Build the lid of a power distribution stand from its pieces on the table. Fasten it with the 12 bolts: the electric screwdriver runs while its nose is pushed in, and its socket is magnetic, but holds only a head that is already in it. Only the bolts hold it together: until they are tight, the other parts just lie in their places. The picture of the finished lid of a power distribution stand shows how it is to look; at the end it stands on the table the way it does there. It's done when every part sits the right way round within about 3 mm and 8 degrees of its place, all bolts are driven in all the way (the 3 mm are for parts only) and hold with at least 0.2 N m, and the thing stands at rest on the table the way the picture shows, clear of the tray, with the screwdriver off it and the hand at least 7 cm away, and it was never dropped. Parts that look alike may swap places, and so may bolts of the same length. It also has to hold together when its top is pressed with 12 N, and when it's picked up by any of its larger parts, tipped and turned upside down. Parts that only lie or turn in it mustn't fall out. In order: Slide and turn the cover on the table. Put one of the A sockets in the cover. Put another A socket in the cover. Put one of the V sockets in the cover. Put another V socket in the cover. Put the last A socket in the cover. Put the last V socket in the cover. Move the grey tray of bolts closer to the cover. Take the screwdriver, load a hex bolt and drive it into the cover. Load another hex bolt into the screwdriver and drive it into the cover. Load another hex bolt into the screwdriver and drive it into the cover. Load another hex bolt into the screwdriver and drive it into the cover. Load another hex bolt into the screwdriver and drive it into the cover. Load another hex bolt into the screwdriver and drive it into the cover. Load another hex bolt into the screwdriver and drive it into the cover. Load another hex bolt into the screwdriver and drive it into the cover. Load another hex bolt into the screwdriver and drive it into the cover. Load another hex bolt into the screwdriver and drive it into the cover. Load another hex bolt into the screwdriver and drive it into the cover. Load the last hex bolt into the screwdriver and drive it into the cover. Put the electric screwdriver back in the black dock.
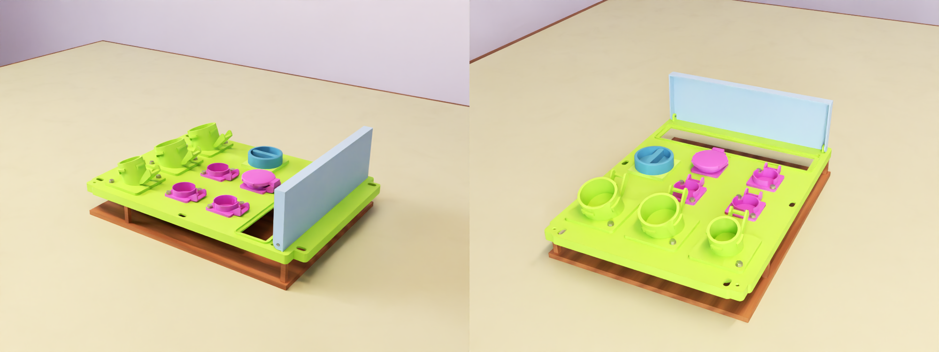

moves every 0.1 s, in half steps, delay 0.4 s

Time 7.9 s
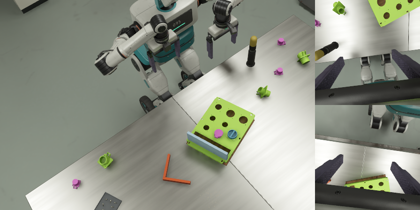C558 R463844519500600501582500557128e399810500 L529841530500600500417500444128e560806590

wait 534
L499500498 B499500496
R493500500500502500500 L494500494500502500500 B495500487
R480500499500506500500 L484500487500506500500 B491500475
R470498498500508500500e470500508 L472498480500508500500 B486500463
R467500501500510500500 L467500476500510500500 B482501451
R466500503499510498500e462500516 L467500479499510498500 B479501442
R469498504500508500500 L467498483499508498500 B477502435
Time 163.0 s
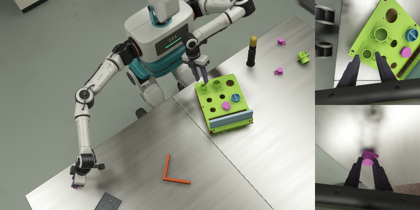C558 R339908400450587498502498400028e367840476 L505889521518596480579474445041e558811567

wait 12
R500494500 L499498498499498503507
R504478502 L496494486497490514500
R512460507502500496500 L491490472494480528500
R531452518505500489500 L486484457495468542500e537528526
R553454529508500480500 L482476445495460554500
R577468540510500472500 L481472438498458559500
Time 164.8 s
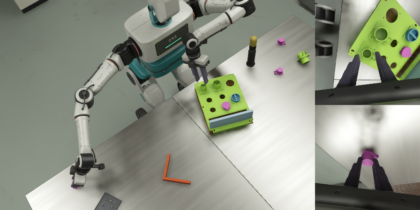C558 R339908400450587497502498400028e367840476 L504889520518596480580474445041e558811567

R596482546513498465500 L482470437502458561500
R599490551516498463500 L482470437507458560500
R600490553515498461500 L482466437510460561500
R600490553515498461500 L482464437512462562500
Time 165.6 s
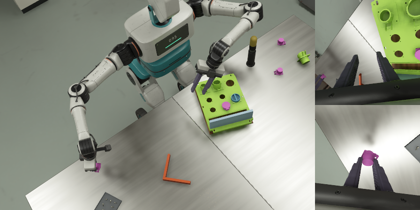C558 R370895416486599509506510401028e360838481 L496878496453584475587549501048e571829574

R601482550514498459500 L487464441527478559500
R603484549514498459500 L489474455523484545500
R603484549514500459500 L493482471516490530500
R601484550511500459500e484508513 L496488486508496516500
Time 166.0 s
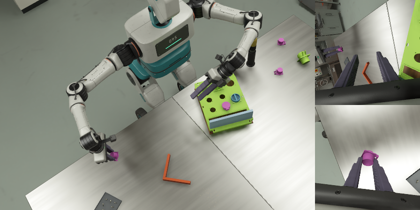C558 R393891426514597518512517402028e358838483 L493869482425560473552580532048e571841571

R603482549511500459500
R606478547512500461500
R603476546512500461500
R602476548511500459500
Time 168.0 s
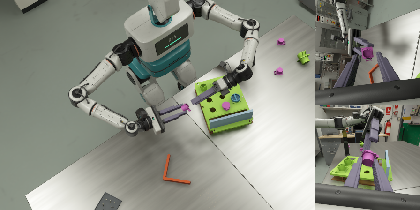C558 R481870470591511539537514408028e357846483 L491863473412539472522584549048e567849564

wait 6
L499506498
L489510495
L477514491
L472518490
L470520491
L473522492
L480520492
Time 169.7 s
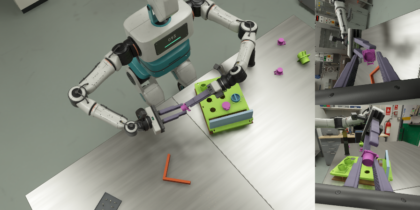C558 R481870470592511539537514408028e357845483 L483865471413539472523585548048e565849561

hold
hold
hold
hold
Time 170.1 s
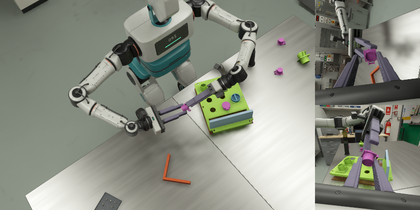C558 R481870470591511539537514408028e357846483 L485864471413539472523585548048e565849562

hold
hold
hold
hold
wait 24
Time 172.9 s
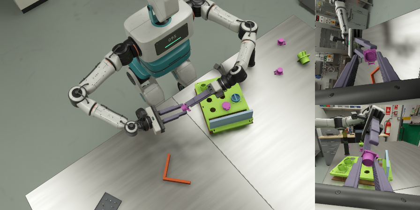C558 R481870470592511539537514408028e357846483 L485864471413539472523585548048e565848562

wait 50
Le502480503
Re500498500 Le502460503
Le502450503
Le499454503
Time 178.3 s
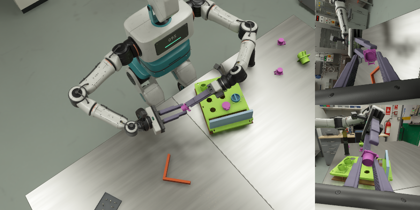C558 R481870470592511539537514408028e357846483 L485864471413539472523585548048e565848562

Le497450502
Le493454500
Le490456499
hold
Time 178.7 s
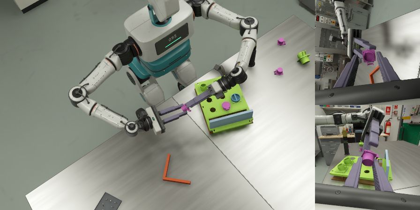C558 R481870470591511539537515408028e357845483 L485865471412539472522585548048e565842562

hold
hold
hold
hold
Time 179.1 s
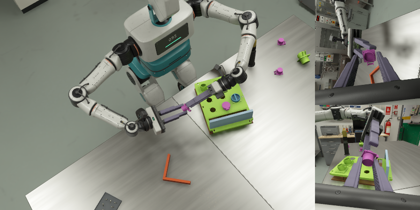C558 R481870470591511539537515408028e357845483 L485865471412539472522585548048e564832562

R500502500
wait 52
L500502500
L498508501
L493512500
L489510498
L491508497
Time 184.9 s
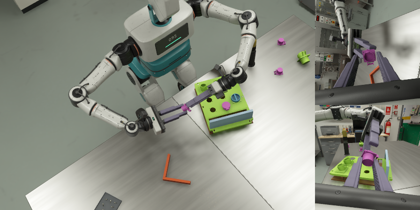C558 R481870470591511539537515408028e357845483 L485865471412539472522585548048e564831562

L494504499
hold
hold
L500500500502500499474
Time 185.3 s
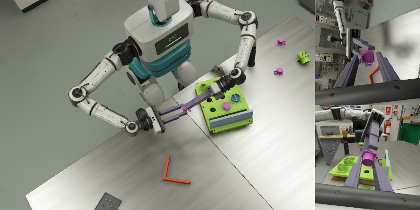C558 R481870470591511539537515408028e357845483 L483867471412539472522585548048e563832562

hold
hold
hold
hold
L500500500
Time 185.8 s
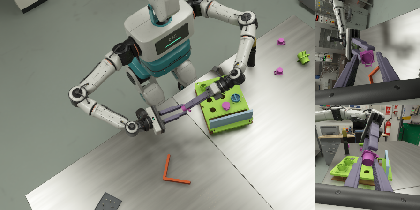C558 R481870470591511539537515408028e357845483 L483867471412539472522584549048e563832561

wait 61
R500500500500500500515
R500500500500500500513
hold
hold
hold
hold
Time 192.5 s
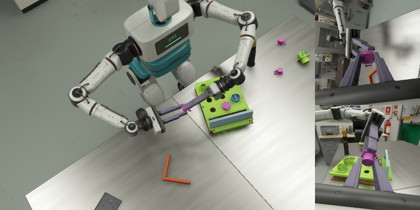C558 R481870470592511539537514408028e357845483 L483867471412539472522584549034e563832561

R491500497 L506504506501502494500
R472498487 L521514517501506483500
R457494483 L540526531502510467500
R453494483 L558536548505516451500e484430513
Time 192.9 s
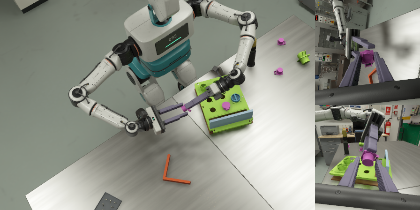C558 R481870470592511539537514408041e357845483 L483867471412540472523584549034e563832561

R462494487 L571540556509522441500
R483498492 L576542560510526440500
R496500498 L579542560513528441500
L580540562514528442500
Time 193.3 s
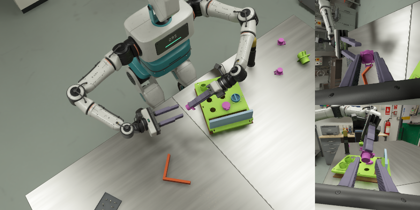C558 R475870467592511539537514408041e355845485 L489872476419555478540578548034e563827563

R500500500 L580536562517530443500e458454492
L582536561521532445500
L577536554522530449500
L566534545519526461500
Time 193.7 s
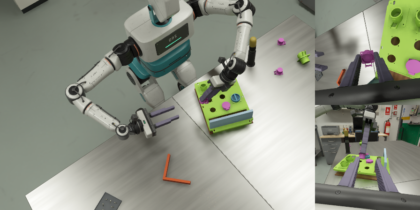C558 R471869466592511539537514408041e352846487 L506881489449586496577548542034e557813564

L547534531514518471500e486506483
L524538518509510484500
L507534507
L501518502
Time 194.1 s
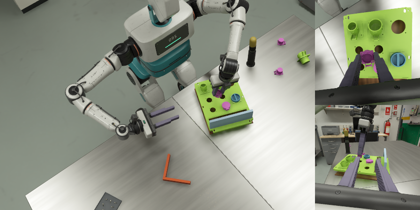C558 R471869466592511539537514408041e353846487 L524888501486598516596509526034e549805562

hold
hold
hold
hold
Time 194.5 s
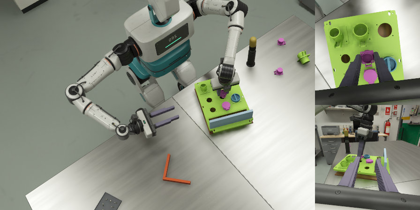C558 R471869466592511539537514408041e353846487 L529895504497597523598498520034e548808559

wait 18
L499506498
L499510498
L499512498500498500500
L501510497
L501508497
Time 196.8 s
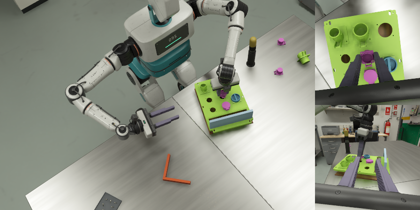C558 R471869466592511539537514408041e353846487 L529895504497597522598499520034e548808559

L502506492
L502502489497500499500
L503500493492500498500
L502502496483500497500
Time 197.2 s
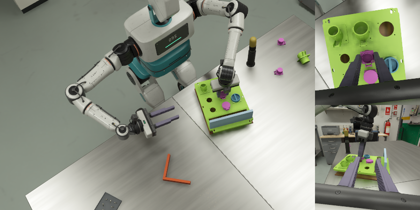C558 R471869466592511539537514408041e353846487 L528898504497597522598499521034e548809558

L502502499478500496500
L502504499478498496500
L502504499481498496500
L500506500483500497500
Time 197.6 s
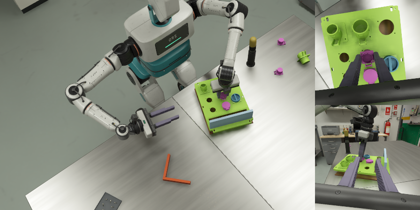C558 R471869466592511539537514408041e353846487 L529898503497598519598499520034e548809558

L500508500489500498500
L500510500494500499500
L500512500497500499500
L500512500497500499500
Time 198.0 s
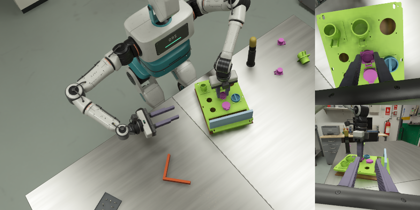C558 R471869466592511539537514408041e353846487 L528899504500600506598499521034e551804565

L500512500
L500512500
L500510500
hold
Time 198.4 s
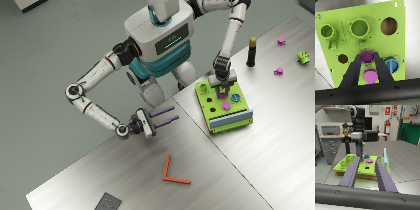C558 R471869466592511539537514408041e353846487 L528901504502600500598498521034e552802567

hold
hold
hold
hold
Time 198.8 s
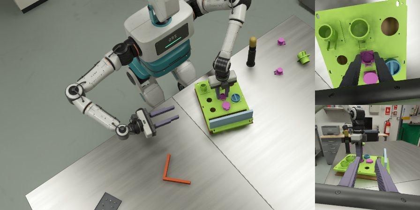C558 R471869466592511539537514408041e353846487 L528903504502600500598498521034e552803567

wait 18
L500504500497500499500
L498504501493500500500
hold
L497502499
hold
hold
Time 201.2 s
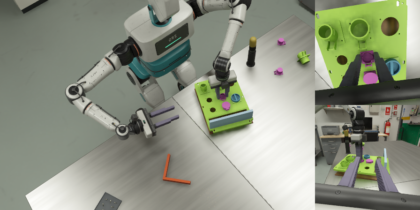C558 R471869466592511539537514408041e353846487 L528903504502600499598499521034e553803568

hold
hold
hold
hold
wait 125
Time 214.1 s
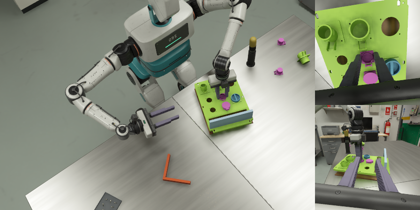C558 R471869466592511539537514408041e353846487 L528903504502600496598499521034e553802568

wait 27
L500502500500500500515
L500502500500500500509
hold
hold
L498500501
L500484500
L503466501
L509454503
L518454509
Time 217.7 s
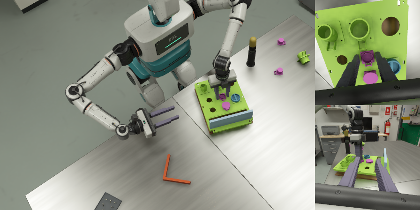C558 R471869466592511539537514408041e353846487 L528904504502600496598499521043e553802568

L539466519500500500504
L560482532500500500500e541506550
L577490540e554520560
L584492543497500499497e557528568
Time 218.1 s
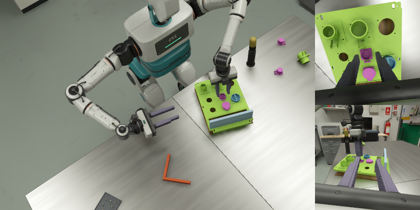C558 R471869466592511539537514408041e353846487 L529897504502600496598499521043e553800571

L587492543e554532570
L586490546
L588490545e541536564
L589490544499500498500
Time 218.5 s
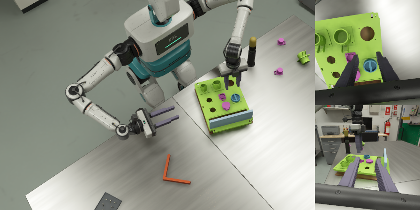C558 R471869466592511539537514408041e353846487 L544892512502600495598499521047e561801582

L589492544
L588494545499500498500e521532556
L587504543496498498500
L587516540494498499500
